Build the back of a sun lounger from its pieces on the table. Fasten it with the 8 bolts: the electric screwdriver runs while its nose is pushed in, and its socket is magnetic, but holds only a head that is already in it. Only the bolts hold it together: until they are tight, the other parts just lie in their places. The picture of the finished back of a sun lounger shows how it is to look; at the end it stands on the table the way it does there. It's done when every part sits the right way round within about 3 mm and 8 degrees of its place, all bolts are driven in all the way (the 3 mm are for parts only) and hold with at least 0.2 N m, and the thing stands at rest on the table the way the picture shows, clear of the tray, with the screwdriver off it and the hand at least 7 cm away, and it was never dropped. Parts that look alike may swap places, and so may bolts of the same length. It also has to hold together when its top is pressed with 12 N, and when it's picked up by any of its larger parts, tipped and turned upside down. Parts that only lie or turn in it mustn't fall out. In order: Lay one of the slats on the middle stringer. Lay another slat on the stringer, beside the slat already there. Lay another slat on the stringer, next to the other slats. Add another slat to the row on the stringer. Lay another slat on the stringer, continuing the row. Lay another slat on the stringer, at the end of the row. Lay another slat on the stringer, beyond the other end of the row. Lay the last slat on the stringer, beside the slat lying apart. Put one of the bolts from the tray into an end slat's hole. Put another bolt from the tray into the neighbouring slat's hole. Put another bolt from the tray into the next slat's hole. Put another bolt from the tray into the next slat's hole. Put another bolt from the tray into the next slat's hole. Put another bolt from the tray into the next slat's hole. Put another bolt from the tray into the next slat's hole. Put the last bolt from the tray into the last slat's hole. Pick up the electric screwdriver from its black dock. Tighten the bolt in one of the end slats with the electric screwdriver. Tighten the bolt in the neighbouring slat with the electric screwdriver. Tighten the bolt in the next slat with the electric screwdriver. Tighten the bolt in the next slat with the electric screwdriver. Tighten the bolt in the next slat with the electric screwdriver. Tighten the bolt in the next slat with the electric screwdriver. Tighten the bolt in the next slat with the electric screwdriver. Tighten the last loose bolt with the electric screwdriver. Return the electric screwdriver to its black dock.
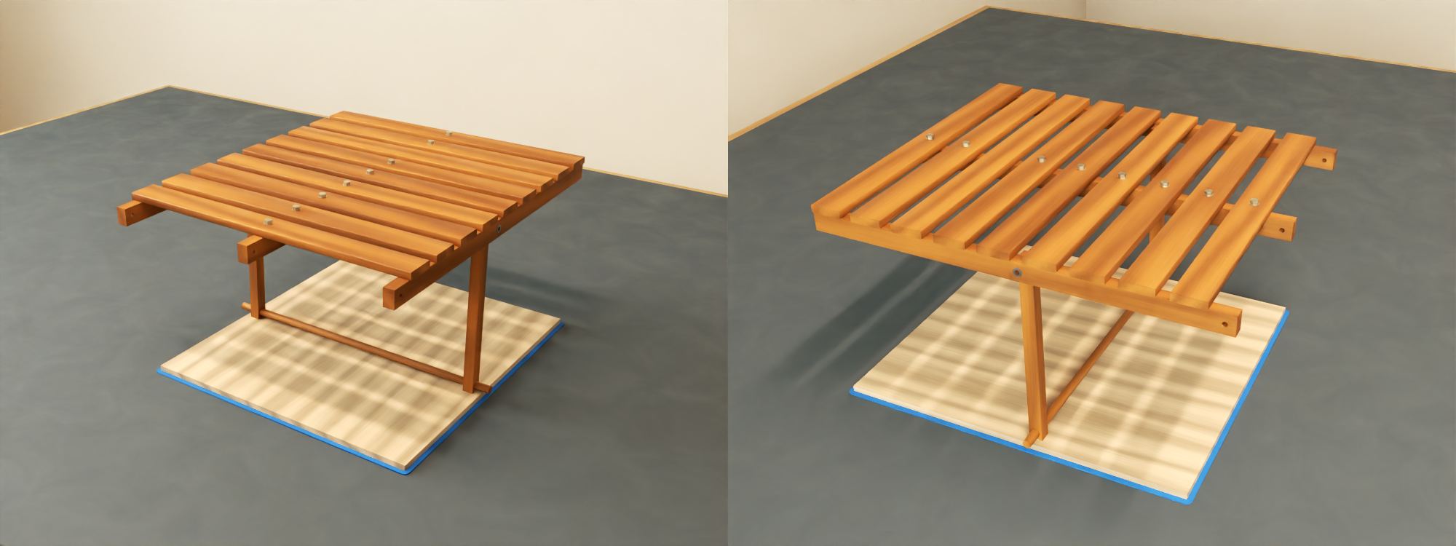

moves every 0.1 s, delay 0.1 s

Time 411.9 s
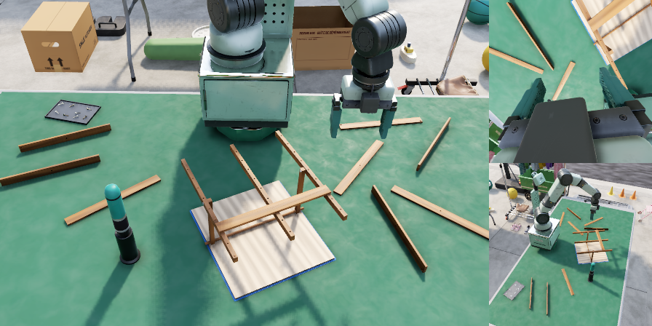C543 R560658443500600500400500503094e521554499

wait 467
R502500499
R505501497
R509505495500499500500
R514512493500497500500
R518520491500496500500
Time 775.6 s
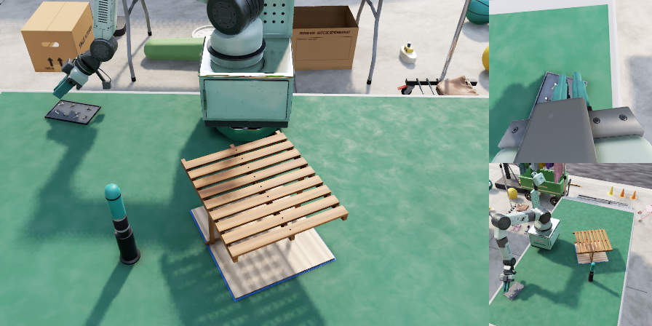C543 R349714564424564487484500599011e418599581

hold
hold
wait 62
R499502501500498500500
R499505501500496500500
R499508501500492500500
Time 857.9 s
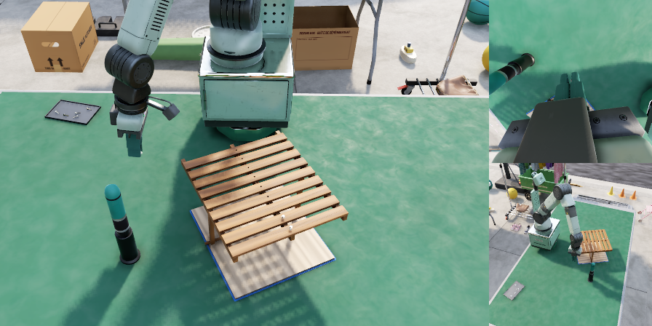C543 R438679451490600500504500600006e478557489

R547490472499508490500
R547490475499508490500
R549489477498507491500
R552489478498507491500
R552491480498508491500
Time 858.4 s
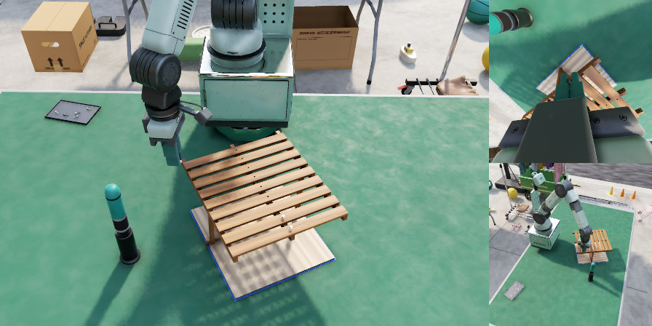C543 R466673437509600498519501598006e487556489

R552494481498508491500
R553496481497508491500
R552499482497507491500
R551504484497507491500
R548510486498506493500
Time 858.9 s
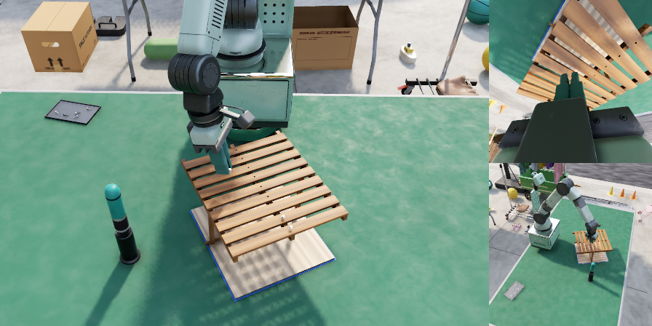C543 R494671427524597491533501595006e493556488

R540515489498504495500
R531517491498503496500
R518516495
R510512498
hold
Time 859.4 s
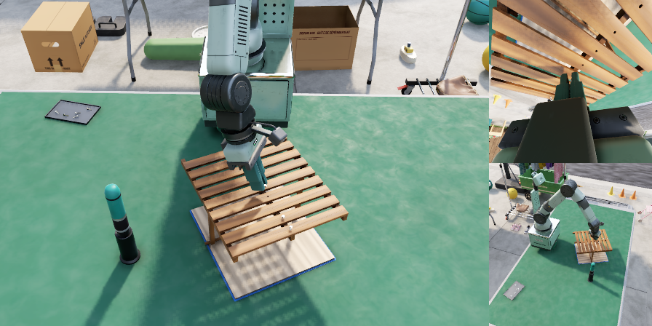C543 R508679424529595488537500593006e496561482

hold
R499500500
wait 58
R501501499
R502502499
R504503499501500501500
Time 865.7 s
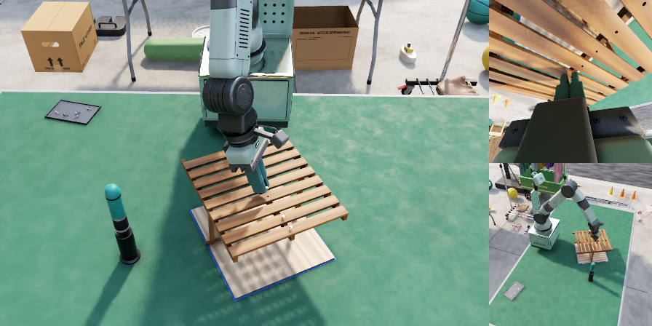C543 R508680424528595488537501593006e496561482

R504503499
R503504499500500501500
R501504499500500501500
hold
R500502500
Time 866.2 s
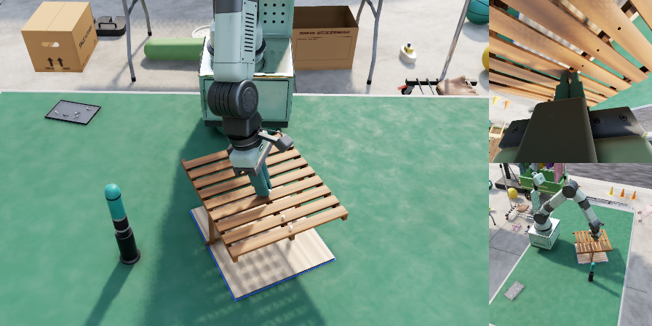C543 R510681423527596489537500593006e497562481

R500502500
R500502501
R500502501
hold
R500502500
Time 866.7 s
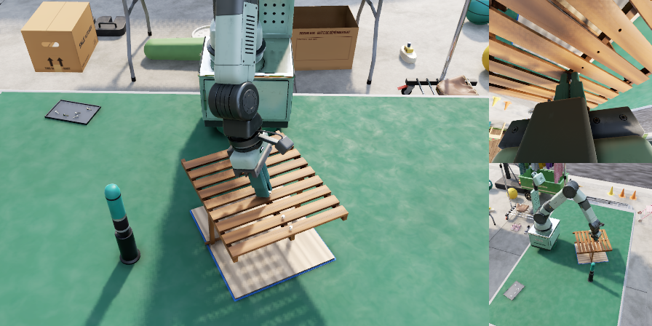C543 R510682423527596489537501593006e497562480

hold
hold
R500500500
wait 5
R500500500500500500515
R500500500500500500505
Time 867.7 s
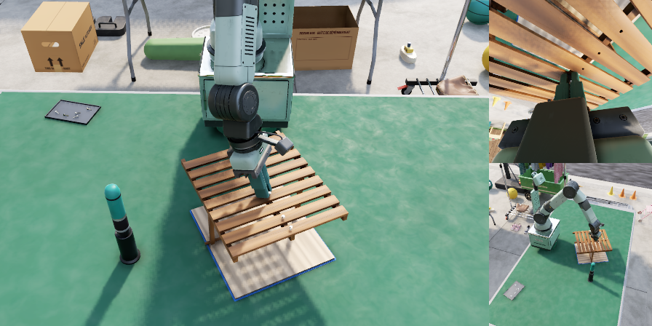C543 R510683423527596489537500593006e497563480

hold
hold
hold
hold
hold
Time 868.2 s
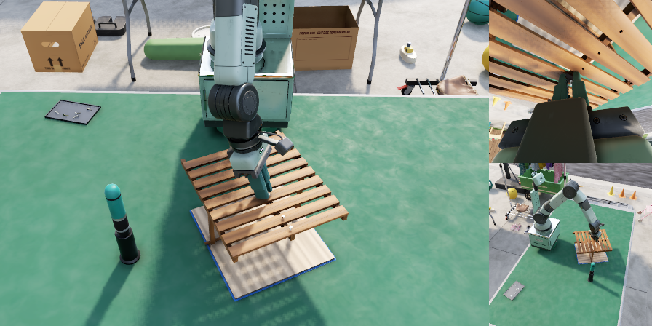C543 R510683423527596489537500593011e497563480

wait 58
R499498500
R499495500
R496490501
R492485503500498500500
R484481506500496500500
R475479508500492501500
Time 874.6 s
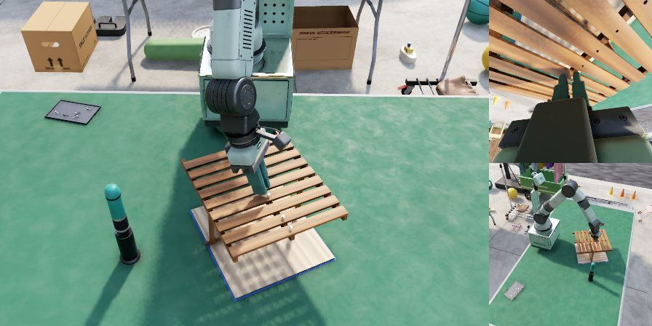C543 R507678424527596489535501594011e496559484

R468481510501489501500
R465487512501485501500
R463493514501483501500
R461496515500481502500
R462498516500481502500
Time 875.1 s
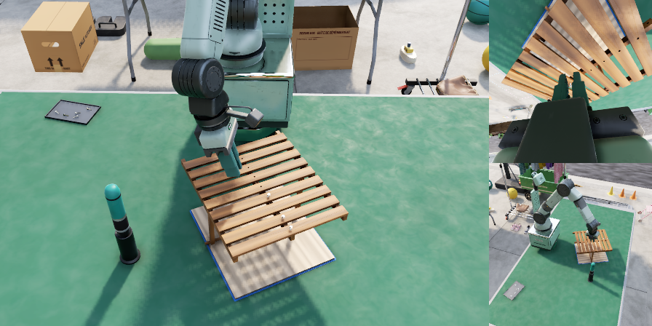C543 R492671429527596496515500599011e489557488

R464499517500481502500
R465500517500481502500
R465502517500481502500
R465503518500480502500
R466503519500481502500
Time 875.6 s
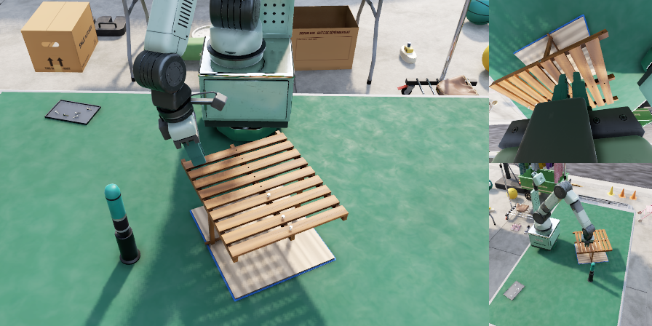C543 R472671438524597504480501598011e481557489

R465503521500481502500
R464505522500481502500
R465507522499481502500
R467508522499481502500
R468508522499481502500
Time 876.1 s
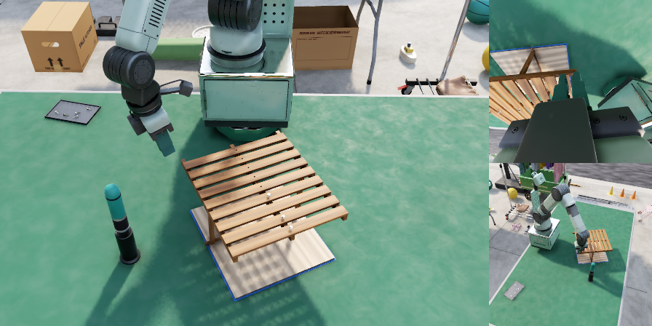C543 R452673450517598511445501583011e471557492

R467507522499481502500
R468507523499481502500
R470507525499481501500
R471507525499481501500
R471507526499481501500
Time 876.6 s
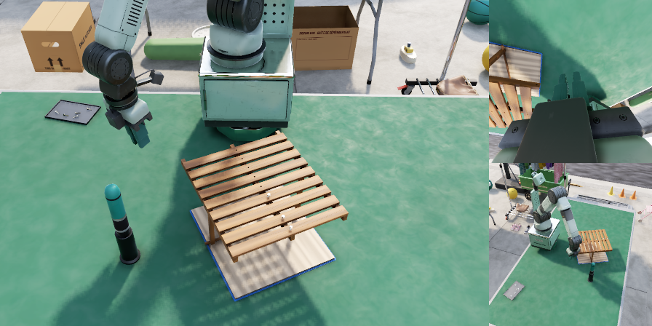C543 R436677462511599513419501559011e463558496

R472507526499481501500
R473508527499481501500
R473509528498481501500
R473509528498481501500
R474509528498482501500
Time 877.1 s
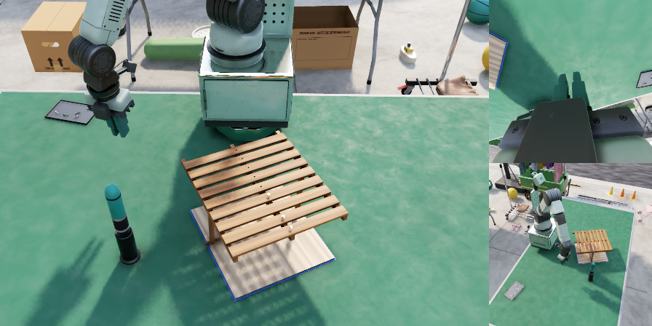C543 R422681474505599513405501531011e456558500

R473509529499481501500
R474508530499481501500
R476508531498481500500
R477510533498481500500
R478512534498481500500
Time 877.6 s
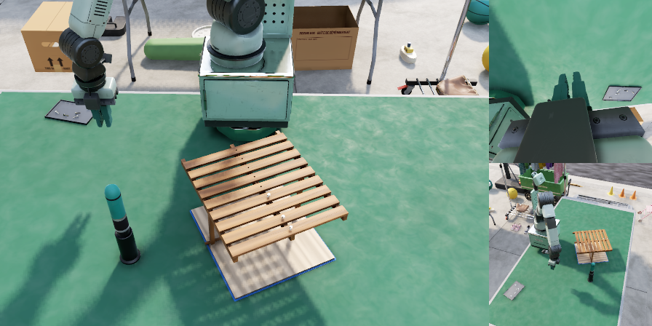C543 R408686492500599511400500494011e445560511

R480511533498481500500
R480509534498481500500
R481509534499481500500
R482510534499481500500
R483511533498481500500
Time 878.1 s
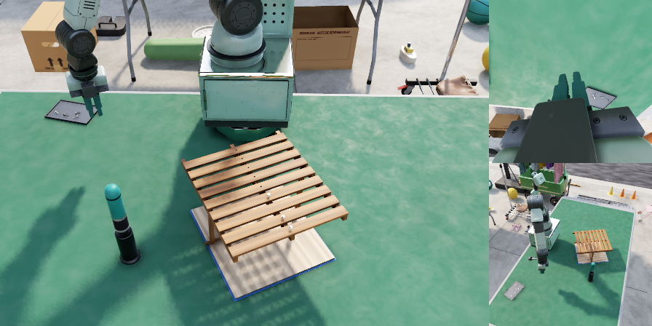C543 R397692509497600507408500460011e435563525

R483511533498481499500
R483512533499481499500
R484513534499481499500
R485514533499481499500
R485513533499481499500
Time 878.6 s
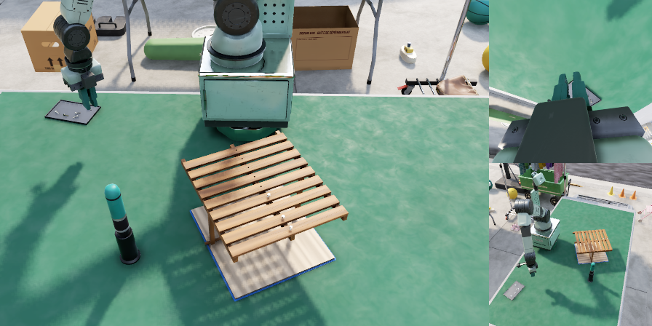C543 R389697525497600504426500433011e428568538

R485513534499481499500
R485514535499482499500
R485517535499482499500
R485521535499483499500
R487523532499485499500
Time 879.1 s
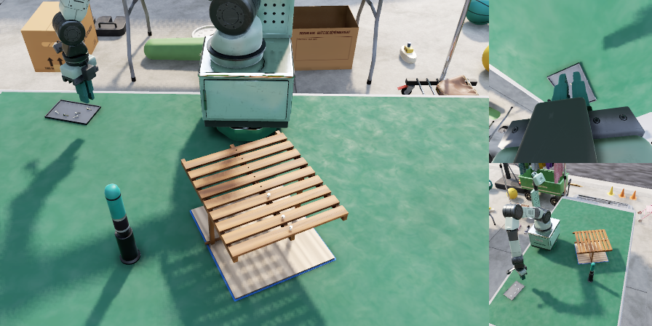C543 R380706545499600501456500410011e421580561

R490524527499489499500
R494522521500493500500
R497518513500496500500
R498510506500498500500
hold
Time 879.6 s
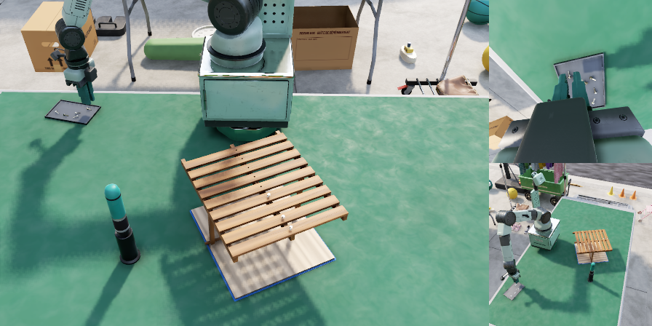C543 R376716556500600500469500405011e418589569

R500500501
hold
R500500500
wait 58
R500501500
R499503500
R498507501
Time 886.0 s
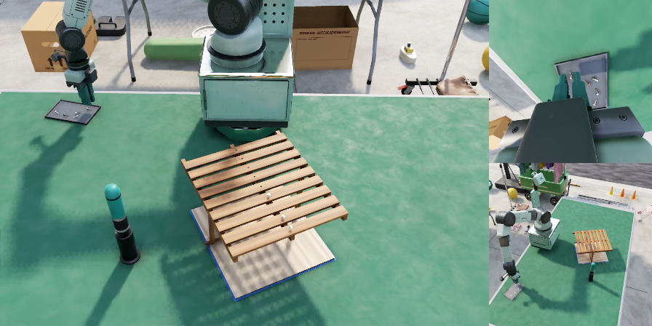C543 R376718557500600500470500405011e417590569

R497511501500501500500
R496512501
R496512500500501500500
R498510500
R499507500
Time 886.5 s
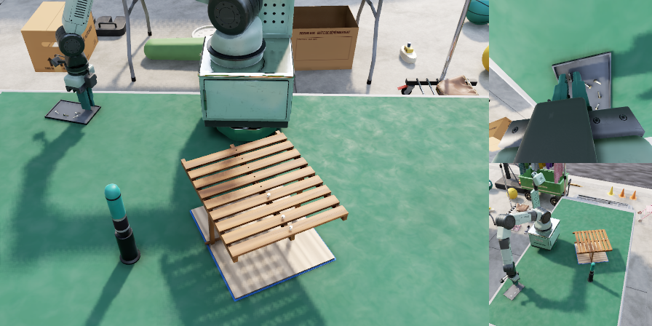C543 R375723557500600500469500405011e414595569

R500504501
hold
R501502500
hold
R500500500500500500497
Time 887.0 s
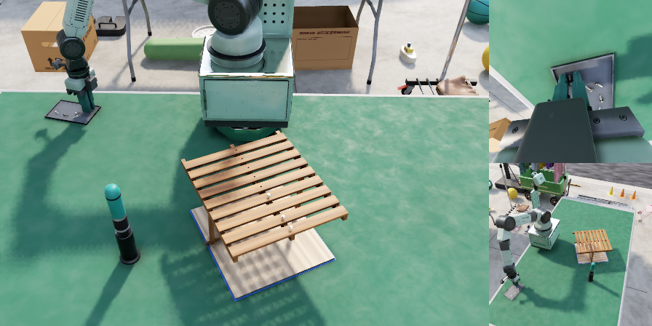C543 R374725557500600500469500405011e414596569

hold
R500500500
R500500500500500500497
hold
hold
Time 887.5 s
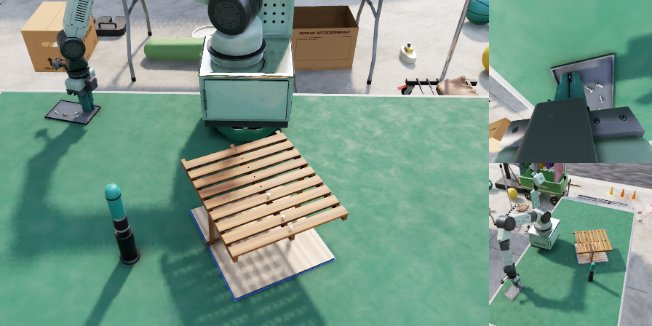C543 R374725557500600500469500405006e414596569

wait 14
R500498500
R500495500500502500500
R501493500500505500500
R501492500500509500500
R500495500500513500500
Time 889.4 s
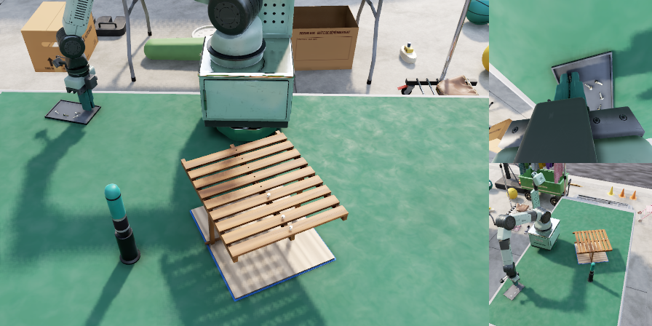C543 R375723557500600500464500407006e415595569

R499498499500516500500
R499499499500519500500
R499499499500519500500
R500500500500518500500
R500501500500515500500
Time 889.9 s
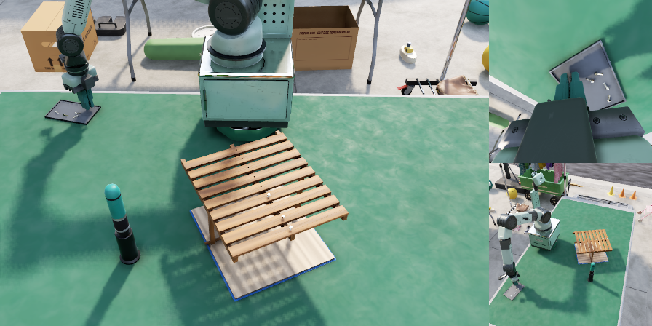C543 R374722557500600500437500422006e414593566

R500502500500511500500
R499504500501507500500
R500506500
R500506499500501500500
R501505500
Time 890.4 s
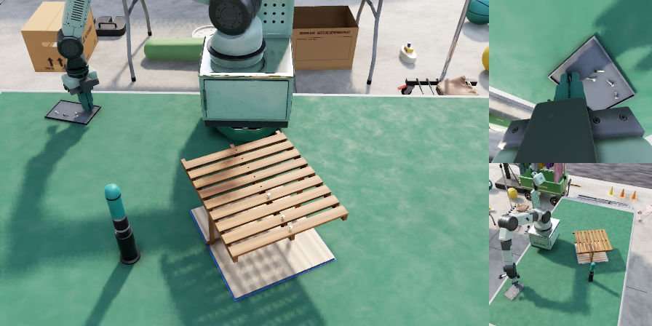C543 R374724557500600500427500432006e413593563

hold
R500501500
R500500500500500500505
hold
R500500500
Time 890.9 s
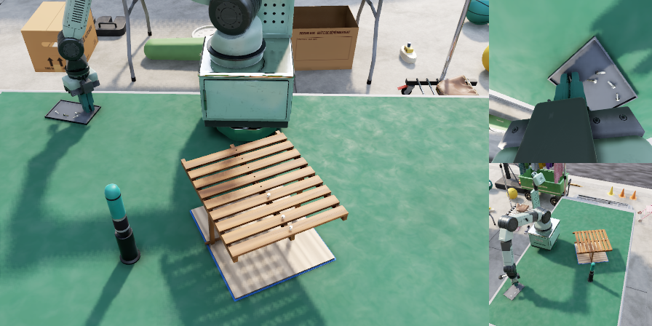C543 R374725557500600500426500432007e413594563

hold
hold
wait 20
R500498500
R500496500
R500493500498500498500
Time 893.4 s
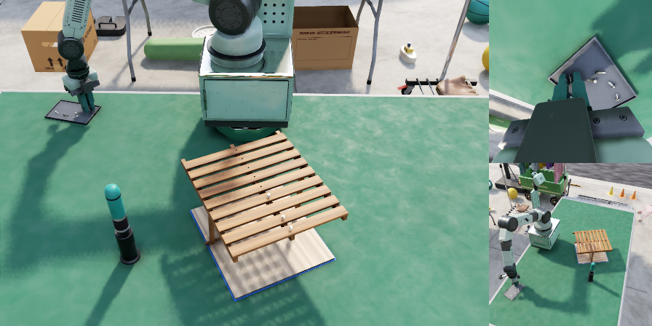C543 R374724557500600500426500432011e413594564

R500490499495500496500
R499488500492500493500
R499488500490500491500
R499488500488500489500
R500489499486500488500
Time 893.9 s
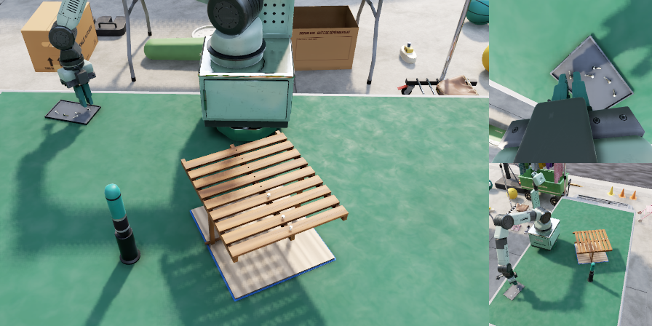C543 R374719557511599488426500432011e416595573

R500490500485500487500
R499491500485500487500
R500491499486500487500
R501492499486500487500
R501496500486500487500
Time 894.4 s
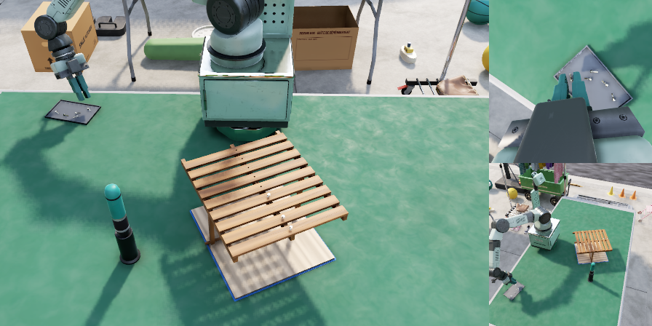C543 R374713556535585462426500432011e416611586

R501499499486500487500
R502503499487500488500
R502505498489500490500
R501506499492500492500
R500504499494500495500
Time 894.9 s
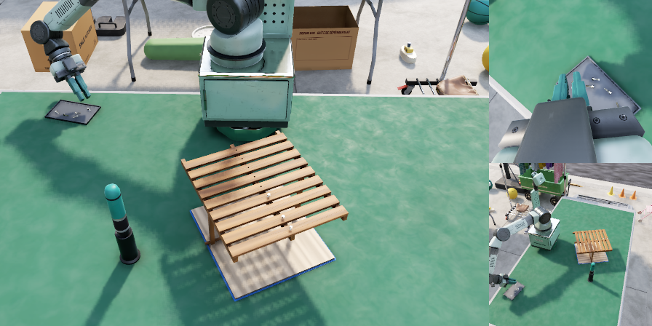C543 R375714556549568446426500432011e414627586

R500503500
R500501499499500499500
R500500500
hold
hold
hold
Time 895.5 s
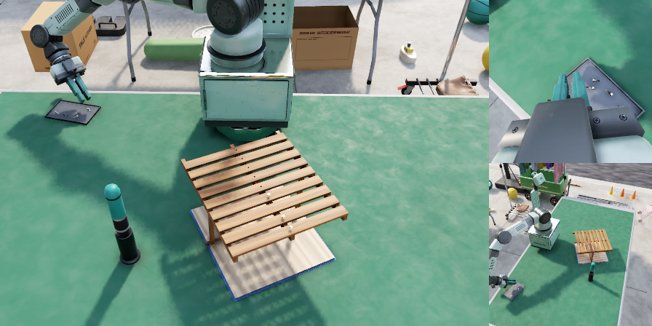C543 R375715556552565444426500432011e413633584

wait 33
R500502500
R499504500
R499508500500499500500
R500511500
R502512500500499500500
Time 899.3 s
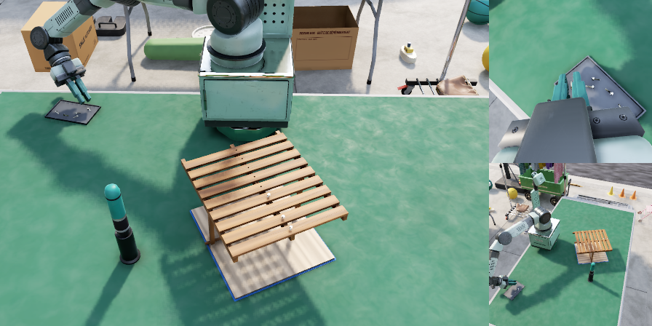C543 R374717556552565444427500432011e413635584

R502510500500499500500
R501509500
R500507500
R500504501
R500503501
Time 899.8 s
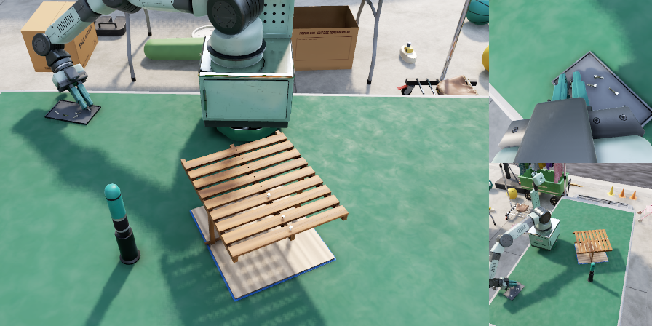C543 R375722556553564445427500431011e412640582

hold
hold
R500500500500500500489
hold
hold
